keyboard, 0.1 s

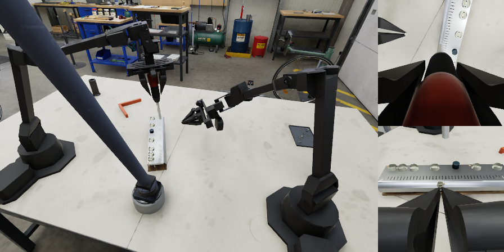R -14 461 632, -88 46 -10, -14 -5 99, 2. L -119 318 623, 6 100 2, -97 7 -24, 34. Camera 571, 0 60 80, 100 -1 0

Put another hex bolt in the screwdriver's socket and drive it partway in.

R> a17 r1 s3 k1 j1 x2 L> x11
